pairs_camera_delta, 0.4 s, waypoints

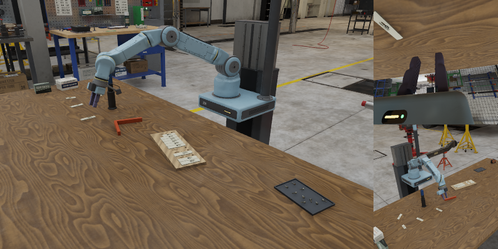R -421 -91 1325, -30 94 14, 64 31 -70, 28. Base. Camera 551, 0 -92 -40

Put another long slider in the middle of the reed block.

position x=-74 y=+24 z=+55 rotation rx=-4.7 ry=-6.3 rz=+2.9
